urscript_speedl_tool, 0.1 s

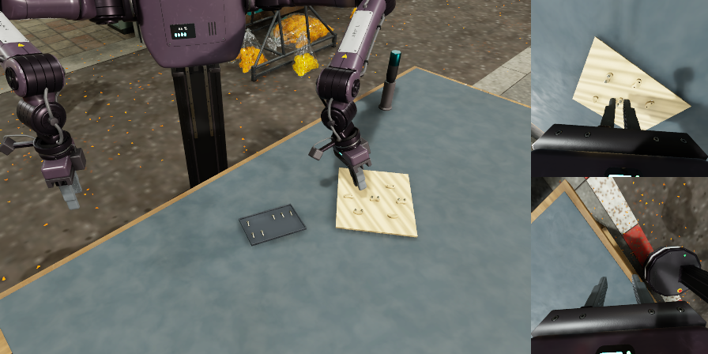R -426 616 686, 0 100 0, -23 0 97, 44. L 239 699 823, 34 93 -9, -29 20 94, 13. Base. Camera 772, 0 64 77, 100 1 0

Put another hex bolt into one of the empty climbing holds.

speedl(in_tool([0.000, 0.000, 0.000, 0.00, 0.00, 0.00]), a=5) # right
rq_move(153) # right
speedl(in_tool([0.094, 0.021, -0.034, 0.38, 0.17, -0.95]), a=5) # left
rq_move(225) # left
set_base([0.000, 0.000, 0.00])
